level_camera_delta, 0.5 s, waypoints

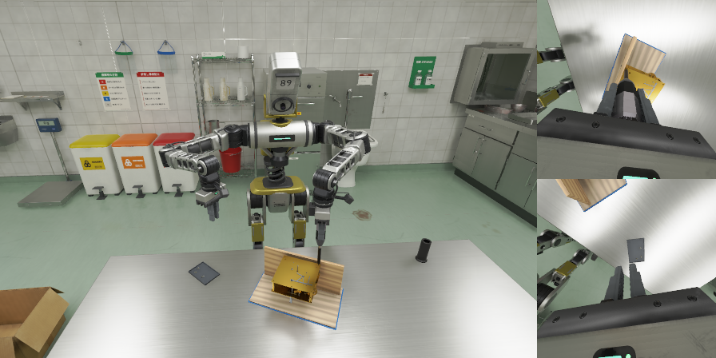R -207 595 890, 0 100 0, -55 0 -83, 12. L 181 606 801, 3 100 1, -19 2 -98, 33. Base. Camera 1650, 0 44 90, 100 0 0

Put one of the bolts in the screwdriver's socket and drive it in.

R500501500 L500503500500500500490 B500500500
